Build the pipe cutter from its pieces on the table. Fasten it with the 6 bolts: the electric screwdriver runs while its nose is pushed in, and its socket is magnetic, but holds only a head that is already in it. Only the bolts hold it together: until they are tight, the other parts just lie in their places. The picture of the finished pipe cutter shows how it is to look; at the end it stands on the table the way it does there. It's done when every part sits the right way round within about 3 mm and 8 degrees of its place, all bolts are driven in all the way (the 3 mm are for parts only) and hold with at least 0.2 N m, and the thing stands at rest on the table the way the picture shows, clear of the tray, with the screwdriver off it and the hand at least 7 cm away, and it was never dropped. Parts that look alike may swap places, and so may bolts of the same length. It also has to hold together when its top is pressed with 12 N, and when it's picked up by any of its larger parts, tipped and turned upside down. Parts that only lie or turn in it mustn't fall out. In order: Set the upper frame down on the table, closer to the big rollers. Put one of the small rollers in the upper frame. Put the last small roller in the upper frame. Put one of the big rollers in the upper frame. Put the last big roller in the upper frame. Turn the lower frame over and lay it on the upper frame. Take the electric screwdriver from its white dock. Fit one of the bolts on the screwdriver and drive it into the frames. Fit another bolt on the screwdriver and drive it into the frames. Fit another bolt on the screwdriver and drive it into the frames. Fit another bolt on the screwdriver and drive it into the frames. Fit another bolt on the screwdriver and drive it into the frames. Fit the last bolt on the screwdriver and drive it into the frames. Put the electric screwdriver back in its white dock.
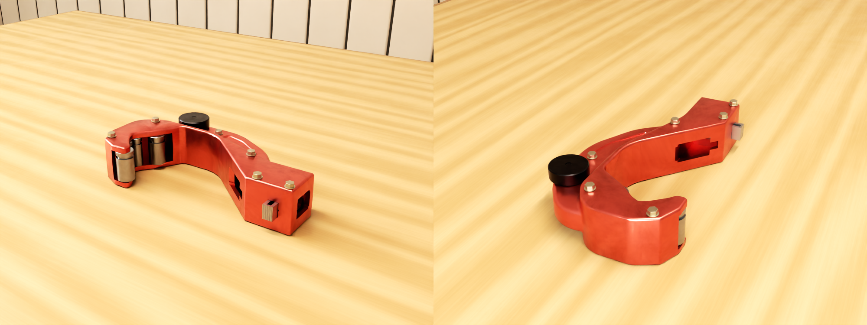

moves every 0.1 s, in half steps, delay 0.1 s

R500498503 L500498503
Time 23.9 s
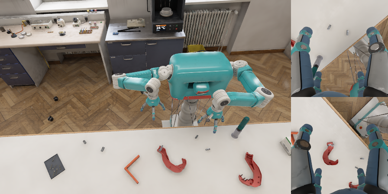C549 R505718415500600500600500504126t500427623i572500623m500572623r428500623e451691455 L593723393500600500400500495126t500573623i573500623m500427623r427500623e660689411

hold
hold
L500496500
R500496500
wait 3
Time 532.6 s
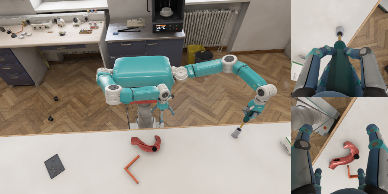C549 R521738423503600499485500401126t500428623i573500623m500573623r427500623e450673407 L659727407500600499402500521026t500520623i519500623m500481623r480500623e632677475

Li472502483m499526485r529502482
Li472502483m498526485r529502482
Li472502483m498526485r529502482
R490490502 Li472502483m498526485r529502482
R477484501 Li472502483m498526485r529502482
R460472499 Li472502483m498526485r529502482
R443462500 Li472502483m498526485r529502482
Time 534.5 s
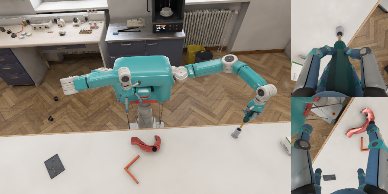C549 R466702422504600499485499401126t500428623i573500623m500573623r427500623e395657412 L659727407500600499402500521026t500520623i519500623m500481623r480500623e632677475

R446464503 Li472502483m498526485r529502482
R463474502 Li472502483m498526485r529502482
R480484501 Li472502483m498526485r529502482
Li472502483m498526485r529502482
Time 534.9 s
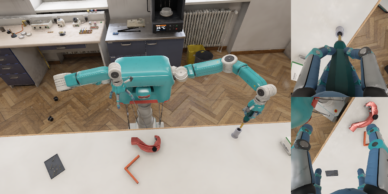C549 R456696422504600499485500401126t500428623i573500623m500573623r427500623e384656417 L659727407500600499402500521026t500520623i519500623m500481623r480500623e632677475

Li472502483m498526485r529502482
Li472502483m498526485r529502482
Li472502483m498526485r529502482
Li472502483m498526485r529502482
Li472502483m498526485r529502482
R501496501 L500494506i472502483m498526485r529502482 B498500505
R506496500500498500500 L506494517500498500500i472502483m498526485r529502482 B495500514
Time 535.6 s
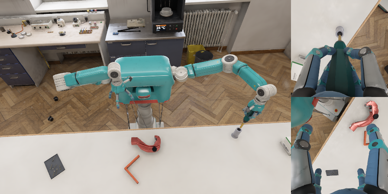C549 R456696422503600499485500401126t500428623i573500623m500573623r427500623e383656418 L659727407500600499402500521026t500520623i519500623m500481623r480500623e632677475

R511496499500494500500 L516492539500494500500i472502483m498526485r529502482 B491500526
R520496499500492500500 L524492560500492500500i472502483m498526485r529502482 B487500538
R525496496500490500500 L524494565499490501500i472502483m498526485r529502482 B483501548
R528498496500490500500 L524496563500490500500i472502483m498526485r529502482e489484542 B480502557
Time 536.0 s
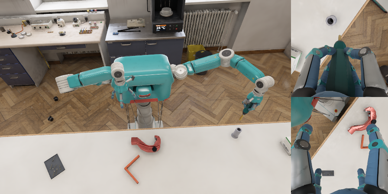C549 R462696423503600500495500400126t500428623i573500623m500573623r427500623e390656414 L665726429500600500401500512026t500520623i519500623m500481623r480500623e630674493

R528498496499492499500 L521494560500490500500i472502483m498526485r529502482 B478503569
R530498497499490499500 L519492566500490500500i472502483m498526485r529502482 B476504581
R530496500500490500500 L513494572500490500500i472502483m498526484r529502481 B474505590
R528496501500490500500 L510494566500492500500i472502483m498526484r529502482 B472505600
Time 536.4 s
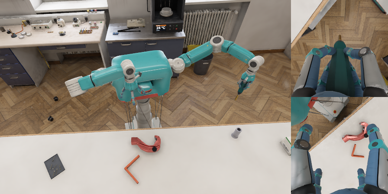C549 R475696428503600500517500401126t500428623i573500623m500573623r427500623e406656408 L673727478500600499401500490026t500520623i519500623m500481623r480500623e622670530

R529496504499490499500e528494501 L509494565500492500500i472502483m498526485r529502482 B472506607
R522498506499494499500 L503494554500492500500i472502483m498526485r529502482 B472508607
R514498505500496500500 L501492531i472502483m498526485r529502482 B473510607
R506498503 L502492510i472502483m498526485r529502482 B475511605
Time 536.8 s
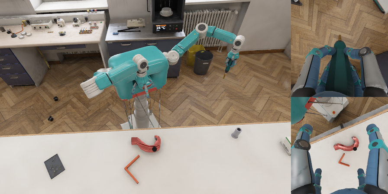C549 R491696441503600501543499410126t500428623i573500623m500573623r427500623e428656405 L667727544500600499407500463026t500520622i519500623m500481623r480500623e602667575

L503494497i472502483m498526485r529502482 B478512599
R494498500500504500500 L506496481500502500500i472502483m498526485r529502482 B481513593
R490498496500506500500 L511494470501504499500i472502483m498526485r529502482 B484513586
R487498494500506500500 L515494462501506499500i472502483m498526485r529502482 B487514577
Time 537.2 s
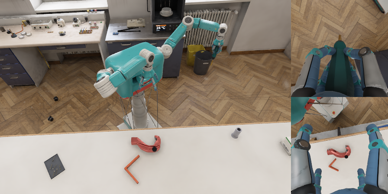C549 R499696454503600502560500420126t500428623i573500623m500573623r427500623e445655406 L651727589500600499416499445025t500520622i519500623m500481623r480500623e581668606

R481496491500506500500 L516494455500508500500i472502483m498526485r529502482 B490515565
R478496488500510500500 L526494442500510500500i472502483m498526485r529502482 B493516549
R475498486500512500500 L535496426500512500500i472502483m498526485r529502482 B497517533
R472498486500514500500 L537496418500514500500i472502483m498526485r529502482 B496517519
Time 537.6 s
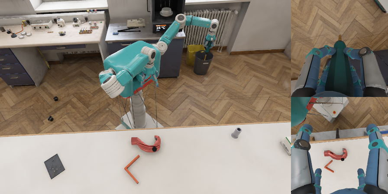C549 R501696460503600502567499425126t500428623i573500623m500573623r427500623e453655405 L642726607500600499421500439025t500520622i519500623m500481623r480500623e571670620

R472498486500514500500 L537494420500514500500i472502483m498527485r529502482 B485518506
R470496492500510500500 L526492429500512500500i472502483m498527485r529502482 B470517507
R478494504 L501488482500502497500i472502483m498527484r529502482 B457515520
R493494510499498499500 L484492523i472502483m498527484r529502482 B448513525
